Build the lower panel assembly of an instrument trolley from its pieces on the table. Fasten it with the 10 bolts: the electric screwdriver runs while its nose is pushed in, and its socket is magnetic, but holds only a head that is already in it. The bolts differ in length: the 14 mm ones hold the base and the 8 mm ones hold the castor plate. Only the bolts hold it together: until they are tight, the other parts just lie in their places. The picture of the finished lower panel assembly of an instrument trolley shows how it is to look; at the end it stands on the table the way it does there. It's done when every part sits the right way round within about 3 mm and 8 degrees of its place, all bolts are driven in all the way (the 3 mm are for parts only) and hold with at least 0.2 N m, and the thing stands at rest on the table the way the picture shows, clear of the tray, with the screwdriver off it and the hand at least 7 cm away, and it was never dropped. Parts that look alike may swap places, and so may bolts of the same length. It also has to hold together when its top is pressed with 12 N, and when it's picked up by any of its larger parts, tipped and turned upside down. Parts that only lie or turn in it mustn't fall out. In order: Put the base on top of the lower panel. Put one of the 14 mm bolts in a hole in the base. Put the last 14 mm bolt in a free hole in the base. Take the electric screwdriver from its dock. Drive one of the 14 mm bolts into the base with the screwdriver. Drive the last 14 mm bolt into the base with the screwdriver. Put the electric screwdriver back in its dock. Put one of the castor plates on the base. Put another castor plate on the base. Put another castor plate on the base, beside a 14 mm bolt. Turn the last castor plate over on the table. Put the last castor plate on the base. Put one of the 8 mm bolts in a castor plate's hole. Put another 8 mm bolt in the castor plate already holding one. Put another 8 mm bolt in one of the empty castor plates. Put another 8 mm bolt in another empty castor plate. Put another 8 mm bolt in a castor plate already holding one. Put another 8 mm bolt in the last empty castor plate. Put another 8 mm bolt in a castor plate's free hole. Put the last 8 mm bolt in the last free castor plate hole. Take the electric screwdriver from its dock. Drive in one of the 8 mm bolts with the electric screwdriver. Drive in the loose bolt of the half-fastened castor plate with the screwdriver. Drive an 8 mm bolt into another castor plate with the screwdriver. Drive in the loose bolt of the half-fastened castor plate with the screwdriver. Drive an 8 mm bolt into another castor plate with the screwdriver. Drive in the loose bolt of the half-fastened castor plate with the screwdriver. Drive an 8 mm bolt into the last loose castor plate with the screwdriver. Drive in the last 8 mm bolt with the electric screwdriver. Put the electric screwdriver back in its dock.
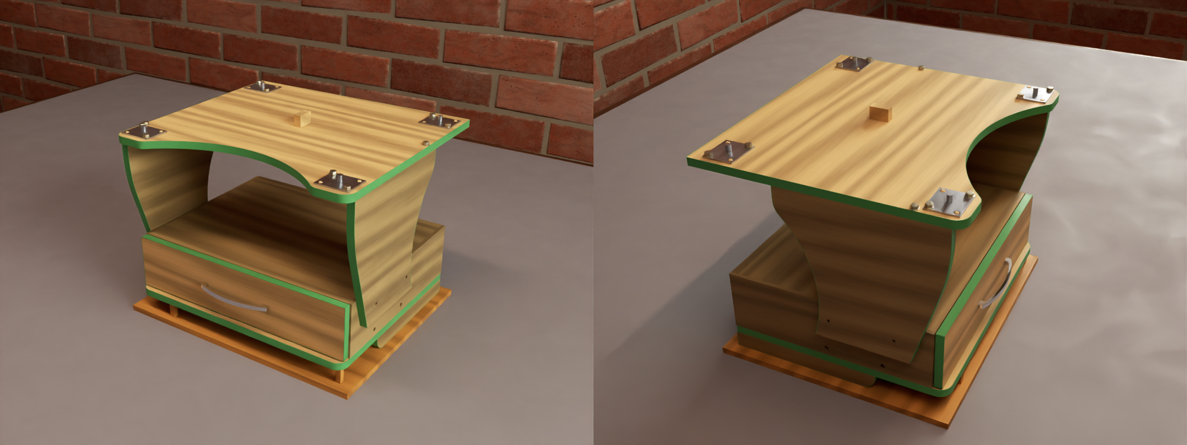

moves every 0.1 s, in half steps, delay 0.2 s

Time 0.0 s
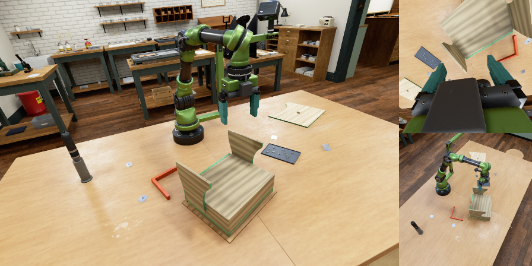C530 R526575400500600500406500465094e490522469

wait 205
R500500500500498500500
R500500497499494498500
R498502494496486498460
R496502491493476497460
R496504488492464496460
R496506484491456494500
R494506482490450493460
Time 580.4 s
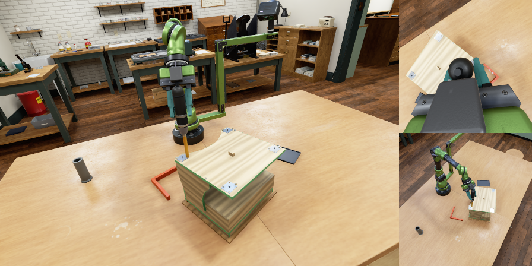C530 R483561383501585447400501499036e475515491

hold
hold
hold
hold
hold
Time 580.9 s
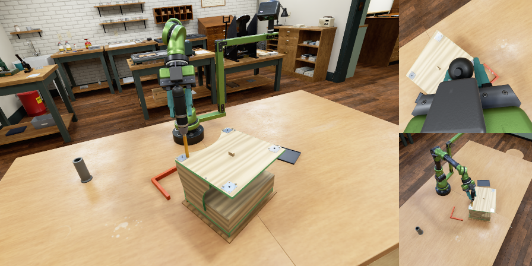C530 R483561383501585447400501499036e475515491

hold
hold
hold
hold
hold
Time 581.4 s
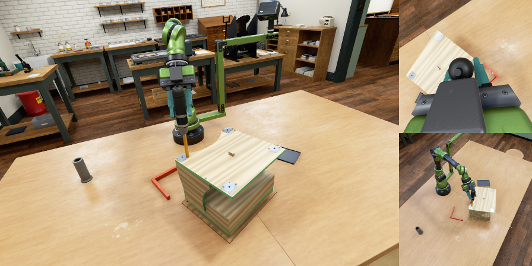C530 R483561383501585447400501499036e475515491

hold
hold
hold
hold
hold
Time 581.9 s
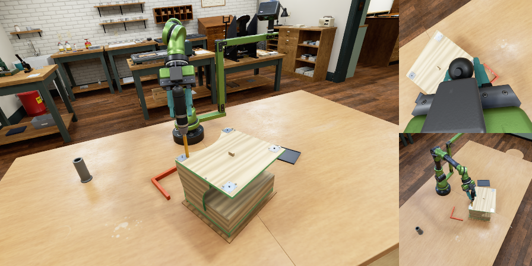C530 R483561383501585447400501499036e475515491

hold
hold
hold
hold
hold
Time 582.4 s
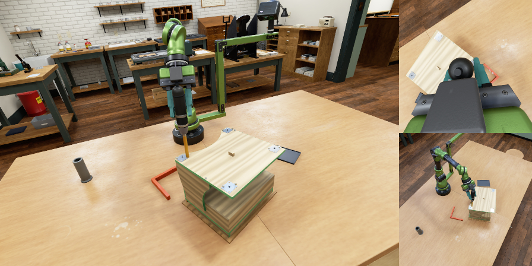C530 R483561383501585447400501499036e475515491

hold
hold
hold
hold
hold
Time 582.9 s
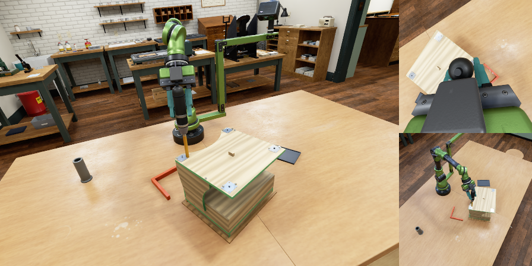C530 R483561383501585447400501499036e475515491

hold
hold
hold
hold
hold
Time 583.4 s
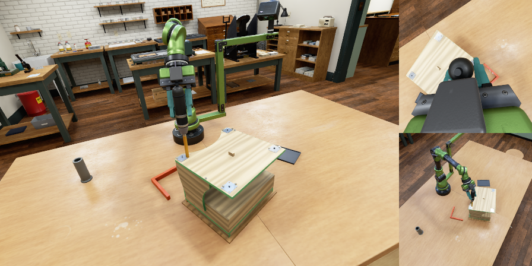C530 R483561383501585447400501499036e475515491

hold
hold
hold
hold
hold
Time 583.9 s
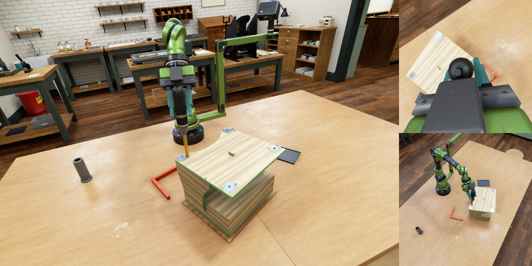C530 R483561383501585447400501499036e475515491

hold
hold
hold
hold
hold
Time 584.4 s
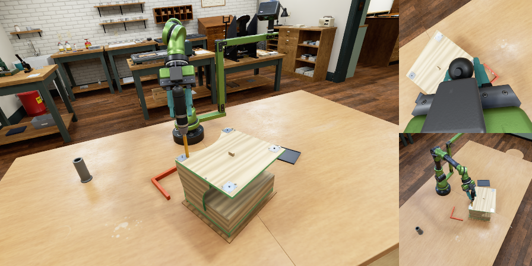C530 R483561383501585447400501499036e475515491

hold
hold
hold
R500510500
R500508500
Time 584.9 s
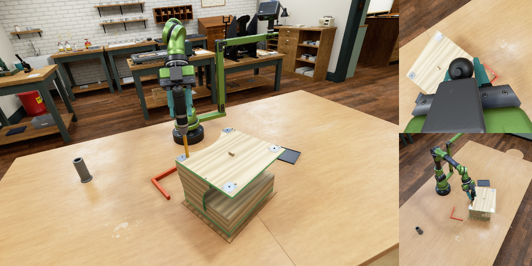C530 R483561383501585447400501499036e475515491

R500500500
R500494500
R502488496
R504478492
R515464480500496500500
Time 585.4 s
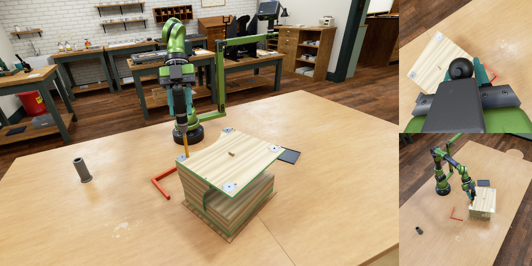C530 R483560383501585447400501499036e475515490

R525466463498492501500
R536474444498488501500
R546480430497486500500
R552492421497484500500
R553502420498484501500
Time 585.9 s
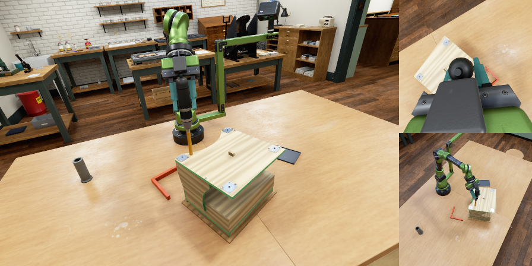C530 R490553373505585448400501492036e477518477

R550510425498486501500
R544512431497488500500
R533508447499492498500
R520504463500494500500
R509502479
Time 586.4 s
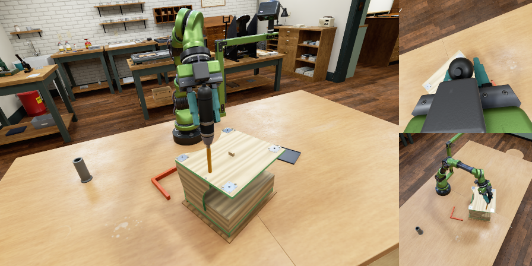C530 R503555353511585449402500480036e483528455

hold
R500498497
R500498500
hold
hold
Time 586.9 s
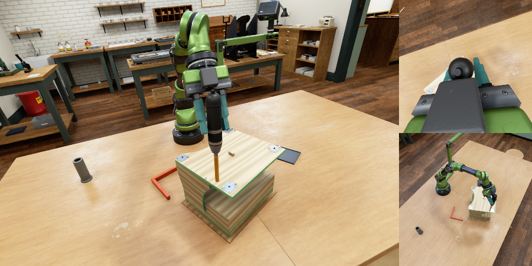C530 R505556349512585449403500478036e484531451

hold
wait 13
R502498499
R503500498
R506502495
R508502494
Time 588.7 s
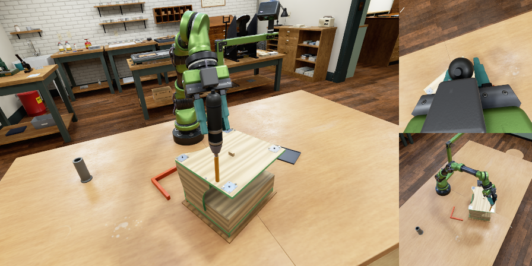C530 R505556349512585449402500478036e484531451

R509502496499500498500
R509502496
R509502496
R508504494
R505506497
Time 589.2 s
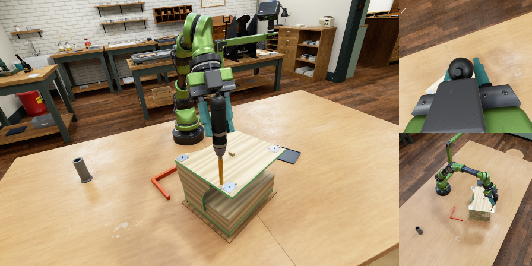C530 R508557348512585449402501478036e485532450

R502506499
R501506502
R500504503
R497502502
R497502502
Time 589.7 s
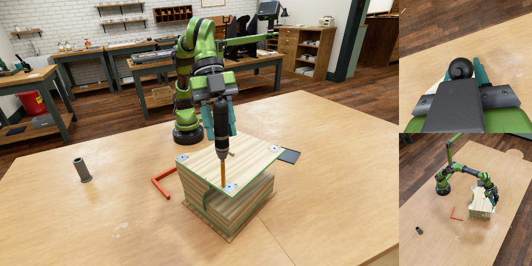C530 R508559347513585448402501478036e485532450

R497504502
R497502502
hold
hold
R498504501
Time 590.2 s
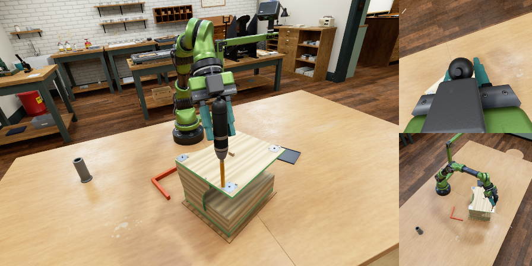C530 R508559348513584448403501478036e484531451

hold
R498506501
R498508501
R500508500
R500510500
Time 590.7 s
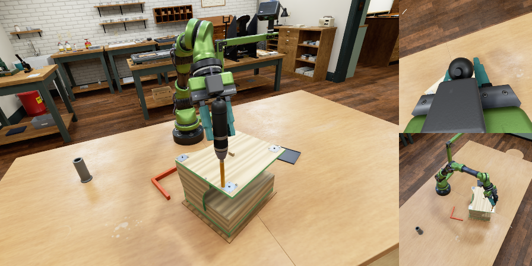C530 R508559348513584448403502478036e484531451

hold
hold
R500510500
hold
hold
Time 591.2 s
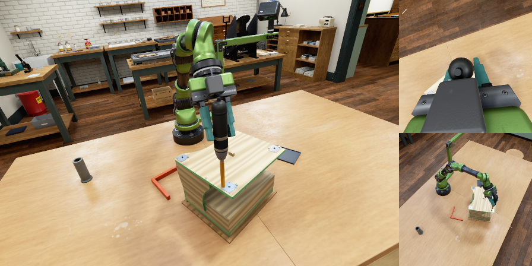C530 R508560348513584448403501478036e484531452

hold
hold
hold
hold
hold
